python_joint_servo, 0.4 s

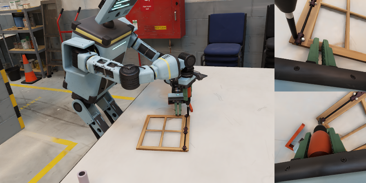R joints 103 17 -77 70 -105 95 62, 598 -103 136, 0 0 -100, -20 -98 0, 38. L joints 74 14 -72 78 -106 34 -29, 540 -106 26, 23 -80 -56, -96 -28 0, 8. Torso joints 419. Base. Camera 908 -1286 755, -42 81 -42, 91 41 -11
right.servo_j([1.790, 0.297, -1.337, 1.216, -1.834, 1.655, 1.086])
right.gripper.move(0.038)
left.servo_j([1.286, 0.250, -1.254, 1.356, -1.856, 0.588, -0.508])
left.gripper.move(0.008)
torso.move(0.419)
base.move(0.000, 0.000, 0.000)

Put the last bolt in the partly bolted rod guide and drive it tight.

right.servo_j([1.783, 0.295, -1.340, 1.209, -1.839, 1.644, 1.081])
right.gripper.move(0.000)
left.servo_j([1.285, 0.246, -1.258, 1.343, -1.855, 0.594, -0.511])
left.gripper.move(0.009)
